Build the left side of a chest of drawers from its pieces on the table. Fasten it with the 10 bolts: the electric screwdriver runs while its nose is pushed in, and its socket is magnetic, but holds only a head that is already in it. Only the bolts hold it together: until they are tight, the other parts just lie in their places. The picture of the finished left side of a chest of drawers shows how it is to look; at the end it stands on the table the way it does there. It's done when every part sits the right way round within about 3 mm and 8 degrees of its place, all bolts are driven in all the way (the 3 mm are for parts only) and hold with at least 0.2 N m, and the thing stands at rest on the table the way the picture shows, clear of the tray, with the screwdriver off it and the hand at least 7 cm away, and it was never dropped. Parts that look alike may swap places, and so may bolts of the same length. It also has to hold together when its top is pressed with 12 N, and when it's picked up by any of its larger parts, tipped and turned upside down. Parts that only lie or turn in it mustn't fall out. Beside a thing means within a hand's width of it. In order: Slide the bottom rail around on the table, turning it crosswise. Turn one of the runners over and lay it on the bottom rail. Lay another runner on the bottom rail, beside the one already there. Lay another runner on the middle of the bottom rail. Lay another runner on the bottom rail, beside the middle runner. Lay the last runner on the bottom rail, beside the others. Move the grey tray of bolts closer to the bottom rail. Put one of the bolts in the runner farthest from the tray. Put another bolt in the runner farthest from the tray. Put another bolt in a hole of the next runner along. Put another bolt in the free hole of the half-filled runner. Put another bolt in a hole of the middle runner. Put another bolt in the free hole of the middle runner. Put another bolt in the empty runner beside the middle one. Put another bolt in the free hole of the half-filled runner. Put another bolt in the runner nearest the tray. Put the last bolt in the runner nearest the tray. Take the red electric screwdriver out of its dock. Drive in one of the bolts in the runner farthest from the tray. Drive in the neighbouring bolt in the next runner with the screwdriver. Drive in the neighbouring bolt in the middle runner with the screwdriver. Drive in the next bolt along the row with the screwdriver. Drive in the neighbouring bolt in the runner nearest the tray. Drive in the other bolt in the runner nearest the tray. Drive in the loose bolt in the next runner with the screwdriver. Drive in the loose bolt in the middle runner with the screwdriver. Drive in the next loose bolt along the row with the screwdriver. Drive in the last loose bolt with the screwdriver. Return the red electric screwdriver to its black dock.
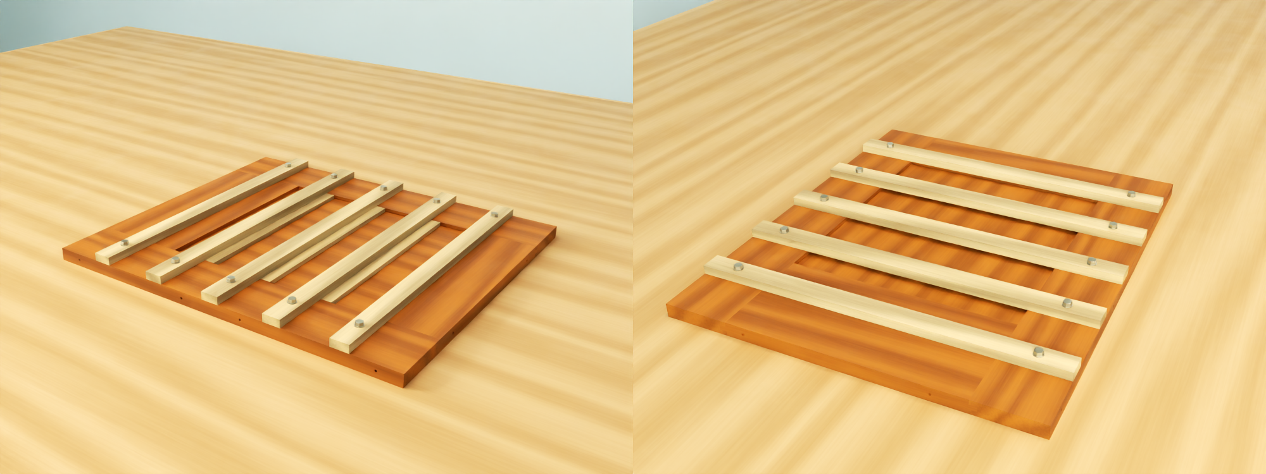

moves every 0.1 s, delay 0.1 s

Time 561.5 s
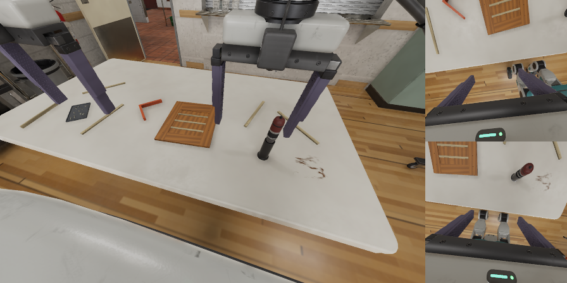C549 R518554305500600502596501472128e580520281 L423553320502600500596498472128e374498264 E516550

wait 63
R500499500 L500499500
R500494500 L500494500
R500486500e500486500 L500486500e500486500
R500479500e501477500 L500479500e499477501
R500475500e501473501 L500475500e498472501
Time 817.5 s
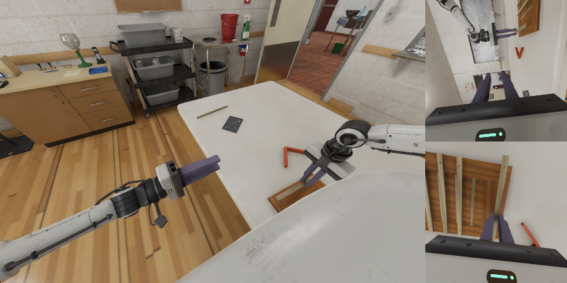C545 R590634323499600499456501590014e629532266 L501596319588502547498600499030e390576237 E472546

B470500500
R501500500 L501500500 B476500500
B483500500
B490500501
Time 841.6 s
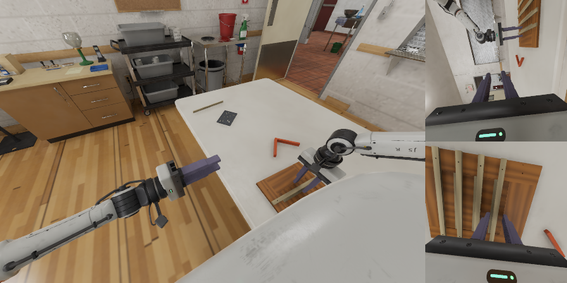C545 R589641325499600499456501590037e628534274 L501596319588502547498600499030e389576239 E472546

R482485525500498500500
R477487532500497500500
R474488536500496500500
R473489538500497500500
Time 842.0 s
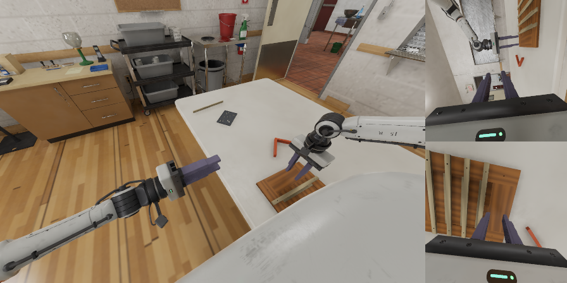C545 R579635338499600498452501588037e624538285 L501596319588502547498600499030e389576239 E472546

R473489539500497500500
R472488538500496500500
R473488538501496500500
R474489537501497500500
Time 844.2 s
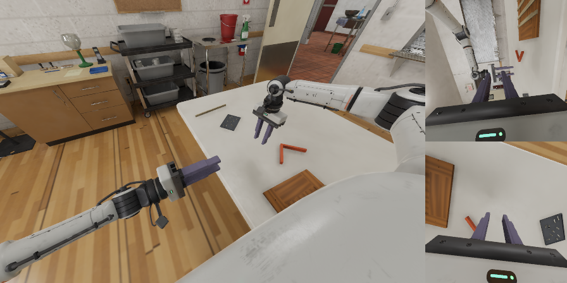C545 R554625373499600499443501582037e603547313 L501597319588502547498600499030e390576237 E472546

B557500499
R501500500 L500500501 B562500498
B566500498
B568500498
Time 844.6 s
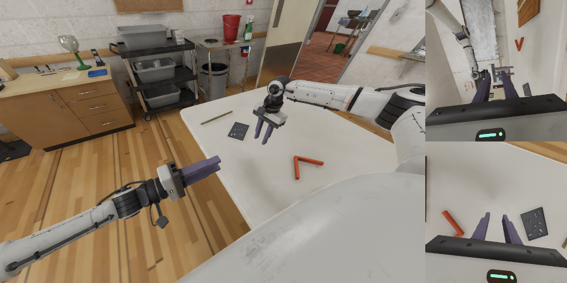C545 R554625373499600499443501582037e602547315 L501597319588502547498600499030e389576239 E472546

B569500498
L501500500 B568500498
B567500498
B564499498
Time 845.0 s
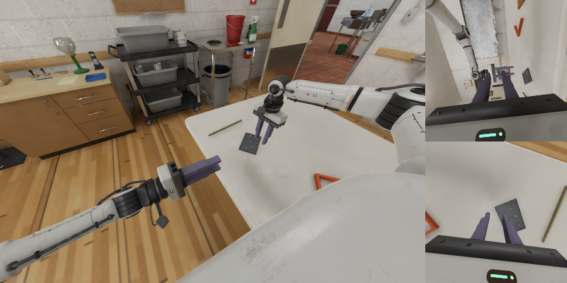C545 R554625373499600498443501582037e604547312 L502597319588502547498600499030e391576235 E472546

B560499498
B555500499
R500500500 L499500499 B549501499
R499500500 B542500499
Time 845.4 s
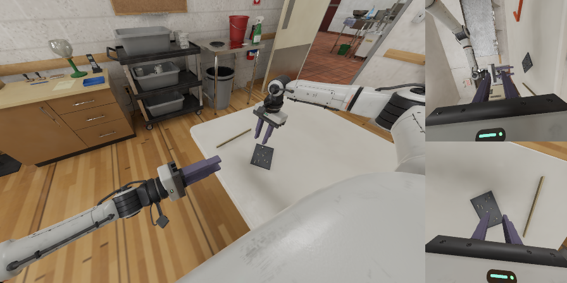C546 R554625373499600498443501582037e603547313 L502597319588502547498600499030e391576236 E472546

B534500499
B526500499
B517500500
R499499499 L500499499 B508500500
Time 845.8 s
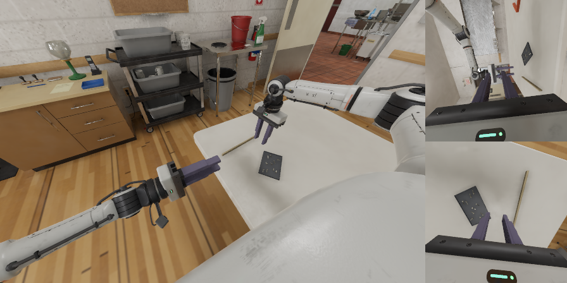C546 R554625373499600498443501582037e602547315 L501597319588502547499600499030e390576238 E472546

L500499499
hold
hold
hold
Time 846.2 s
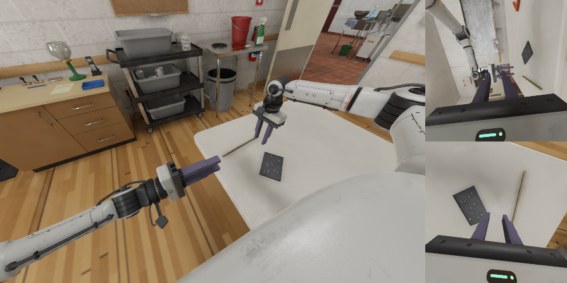C545 R553625373499600499443501582037e602547316 L501597319588502547498600499030e389576239 E472546

hold
hold
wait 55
R498502502
R494507507
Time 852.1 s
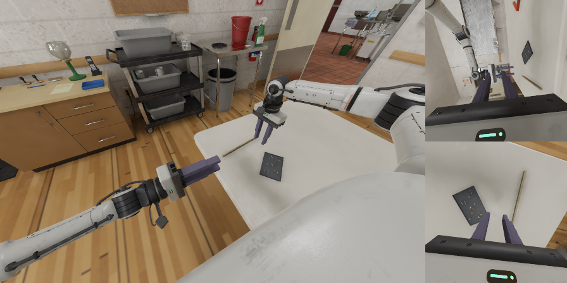C545 R553625373499600499443501582037e602547315 L501597319588502547498600499030e389576239 E472546

R489513514
R483519522
R478523527
R477526529
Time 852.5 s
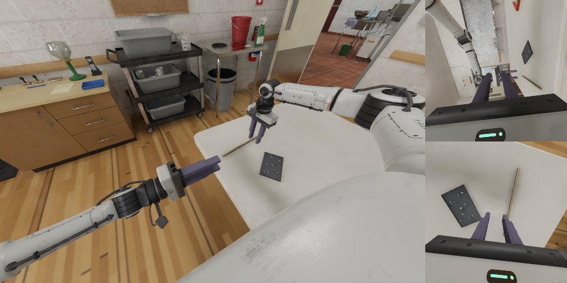C545 R548632381499600498443501582037e595550320 L501597319588502547498600499030e389576239 E472546

R479527527
R485526519
R491522512
R496518506
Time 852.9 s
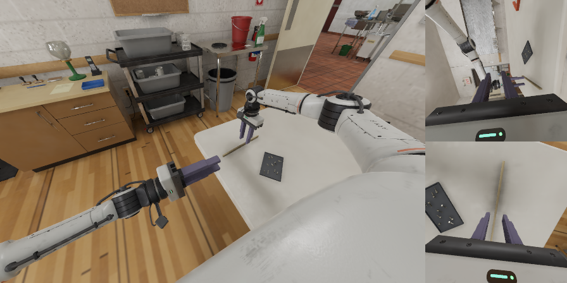C545 R540643390499600498443502582037e579556327 L501597319588502547498600499030e389576238 E472546

R498513503501501500500
R499507503
R499502503
R497500503
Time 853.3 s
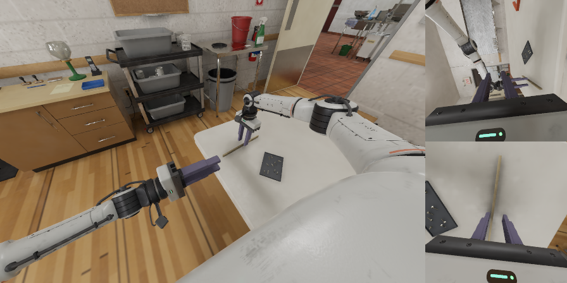C545 R539648392499600498444501583037e574559328 L501597319588502547498600499030e389576239 E472546

R497499504
R498499503
hold
R502500498
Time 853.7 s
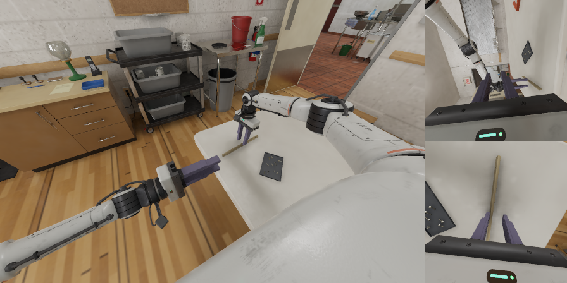C545 R538647393499600498444501583037e572559328 L501597319588502547498600499030e389576239 E472546

R503501495
R504503495
R503505497
R501505499
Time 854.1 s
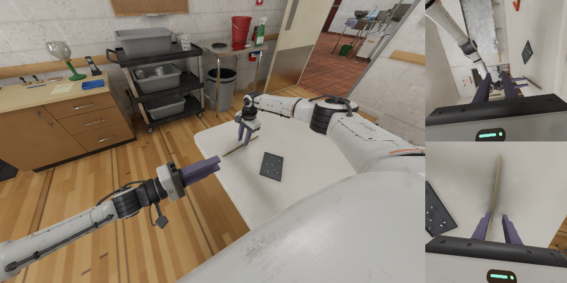C545 R539648392499600499444501583037e575559328 L501597319588502547498600499030e389576239 E472546

R500504500
hold
hold
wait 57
R500496500
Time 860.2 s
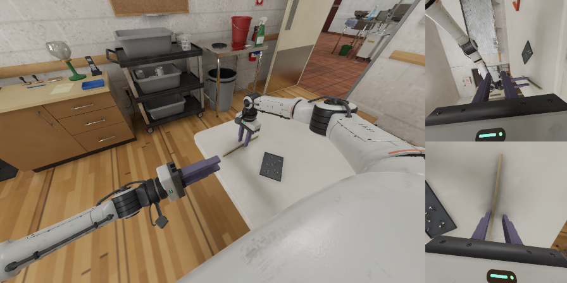C545 R539649391499600499444501583037e574560328 L501597319588502547498600499030e389576239 E472546

R500492500
R501486498
R503481496
R509476490
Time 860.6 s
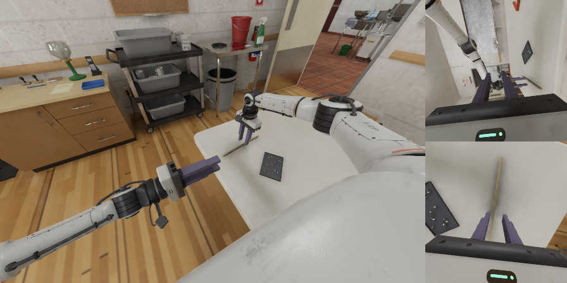C545 R540644390499600499444501583037e578557327 L501597319588502547499600499030e389576239 E472546

R513474484
R518473478
R520474475
R519476475
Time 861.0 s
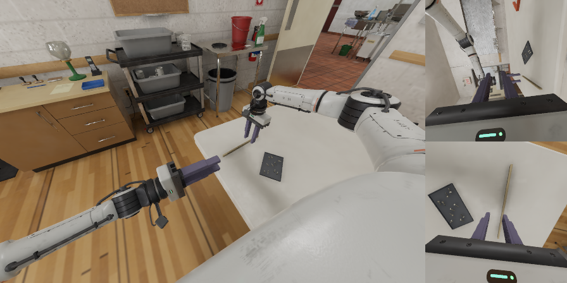C545 R547632382499600499444500583037e592551322 L501597319588502547499600499030e389576239 E472546

R516479477
R512485482
R508490488
R504495494
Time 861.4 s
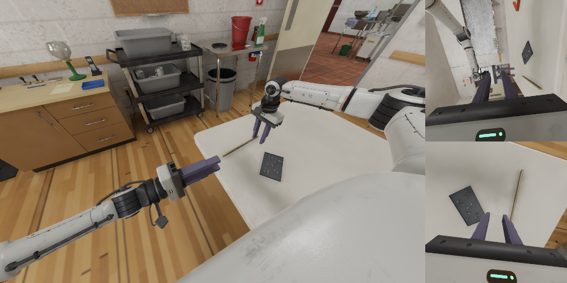C545 R553625374499600499444500583037e601548316 L501597319588502547498600499030e389576239 E472546

hold
R500500500
hold
hold
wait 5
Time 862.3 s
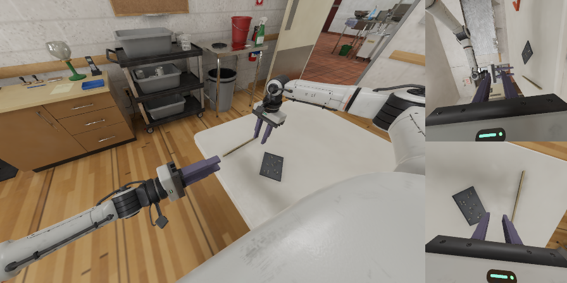C545 R553625374499600499444501583037e601548316 L501597319588502547498600499030e389576239 E472546

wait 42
R500500501
R496505506
R490511512
R485518518
R481523524e470508519
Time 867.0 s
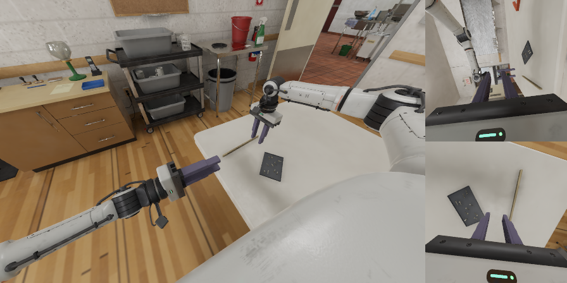C545 R549629378499600498444501583037e596550320 L501597319588502547498600499030e389576239 E472546

R478526527
R478526529
R483526522
R490523514
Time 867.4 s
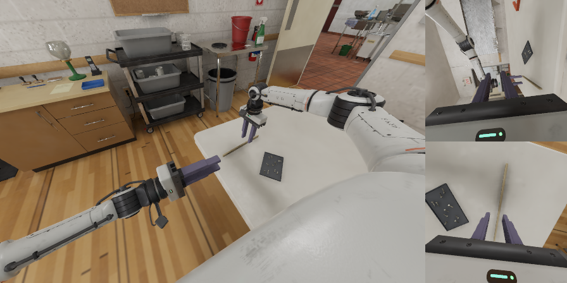C545 R541640389499600497444502583037e580555327 L501597319588502547498600499030e389576238 E472546

R496518507
R499514503
R499509502
R498504502
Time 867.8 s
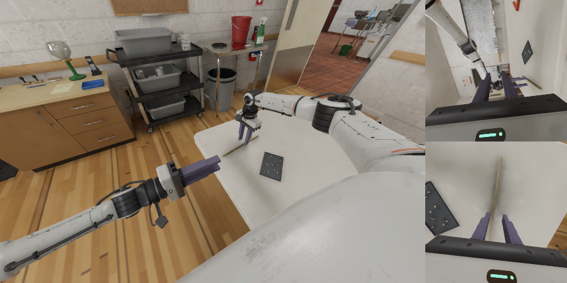C545 R539646391499600498444501583037e575558328 L501597319588502547498600499030e389576239 E472546

R497501503
R497500504
R498499504
R499499502
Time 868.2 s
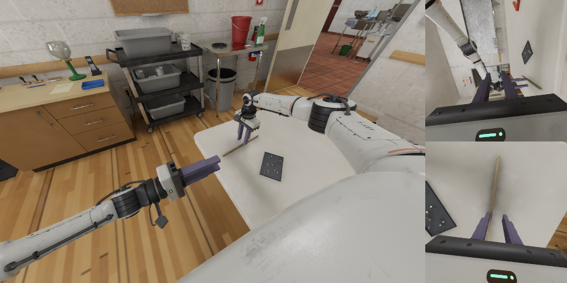C545 R538647393499600498444501583037e573559329 L501597319588502547498600499030e389576239 E472546

R501500499
R503500496
R504502495
R502504496
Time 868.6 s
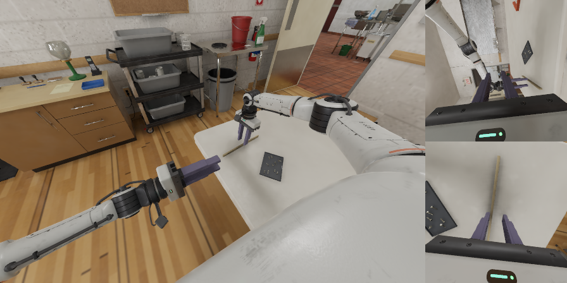C545 R539647392499600499444501583037e575559328 L501597319588502547498600499030e389576239 E472546

R501505498
R501505499
hold
R500501500
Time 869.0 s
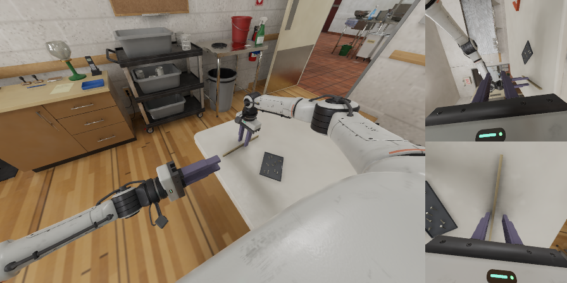C545 R539649391499600499444501583037e575559328 L501597319588502547498600499030e389576239 E472546

hold
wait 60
R500498500
R500495500
R500489499
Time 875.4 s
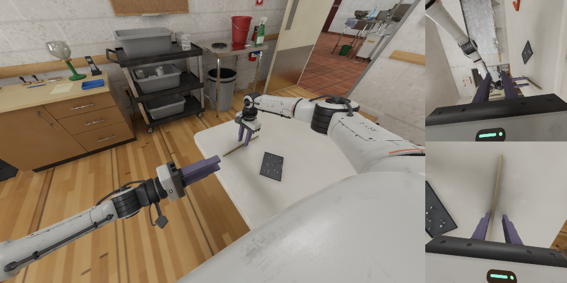C545 R539648391499600498444501583037e575559328 L501597319588502547498600499030e389576239 E472546

R502482497
R506477493
R511475486
R516474480
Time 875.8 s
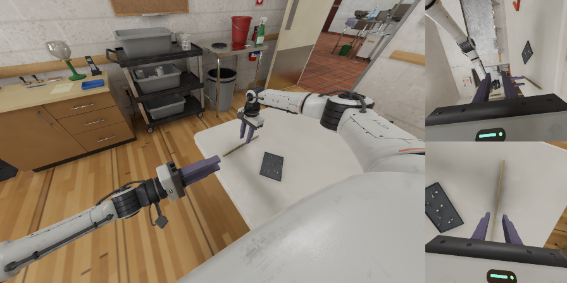C545 R541640389499600499444500583037e580556327 L501597319588502547499600499030e389576239 E472546

R519473476
R519475474
R518477476
R515482481
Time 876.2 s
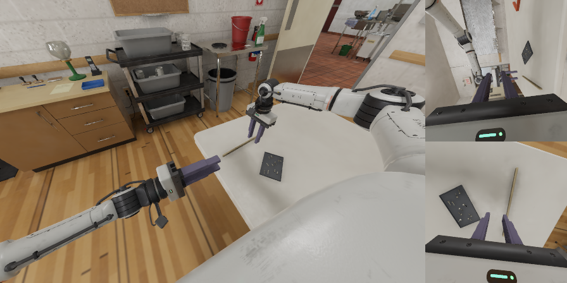C545 R549629379499600499444500583037e595550320 L501597319588502547499600499030e389576239 E472546

R510488486
R506493492
hold
hold
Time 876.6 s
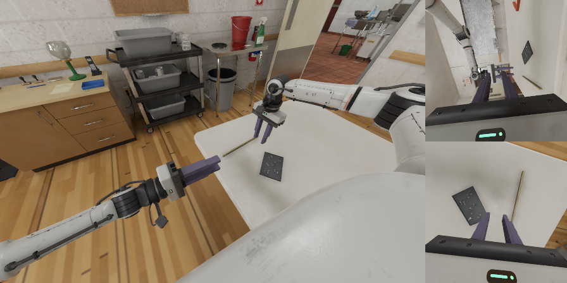C545 R553624373499600499444500583037e602547315 L501597319588502547498600499030e389576239 E472546

hold
hold
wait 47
R498502501
R494506507
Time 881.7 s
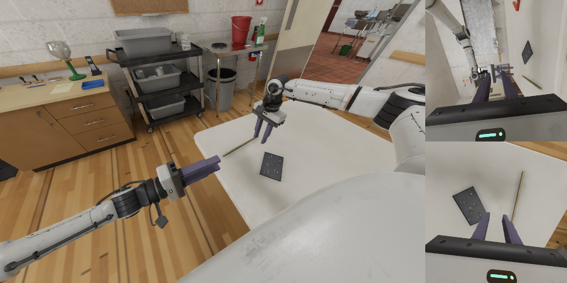C545 R553624374499600499444501583037e602547316 L501597319588502547498600499030e389576239 E472546

R489513514
R484520521
R480524526
R478527529
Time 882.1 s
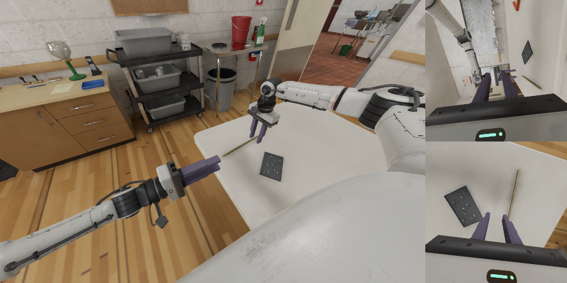C545 R548629379499600498444501583037e595550320 L501597319588502547498600499030e389576239 E472546

R480527527
R485525519
R491521512
R497518506
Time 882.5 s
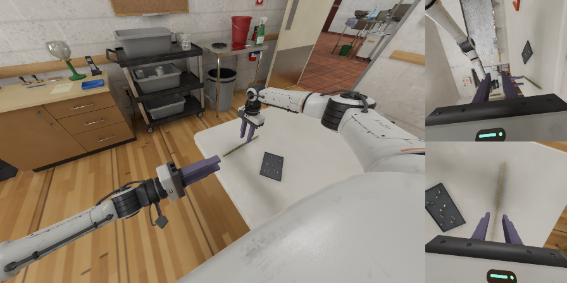C545 R540642390499600497444502583037e577557328 L501597319588502547498600499030e389576239 E472546

R499514503
R499507502
R498502503
R498500504
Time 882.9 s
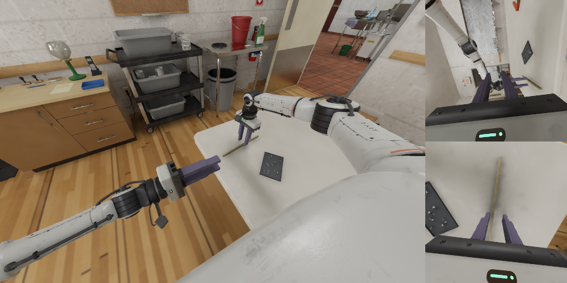C545 R539647391499600498444501583037e575559328 L501597319588502547498600499030e389576239 E472546

R497500504
hold
R499500501
R502500498
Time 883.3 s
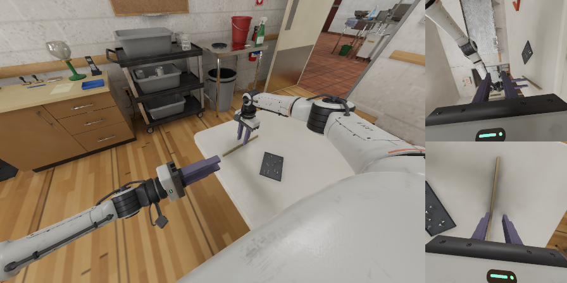C545 R538647393499600498444501583037e573559328 L501597319588502547498600499030e389576239 E472546

R503501496
R504503496
R502504497
R501504498
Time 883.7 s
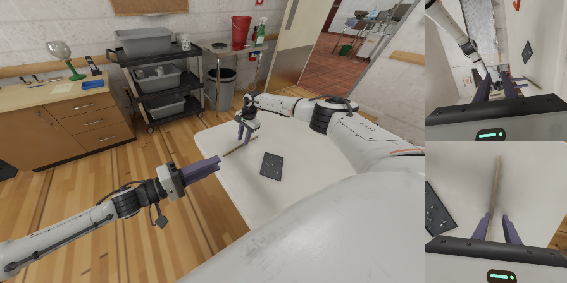C545 R539647392499600499444501583037e575559328 L501597319588502547498600499030e389576239 E472546

R500504499
R500502500
hold
hold
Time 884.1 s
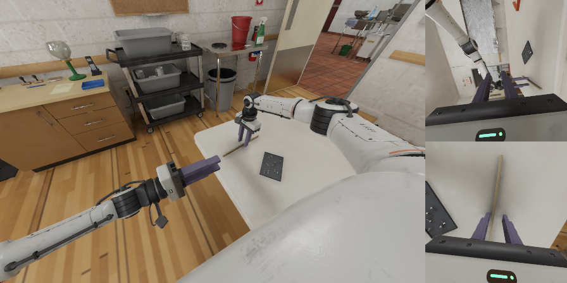C545 R539649391499600498444501583037e575560328 L501597319588502547498600499030e389576239 E472546

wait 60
R500499500
R500495500
R501490500
R503485498
R505480494
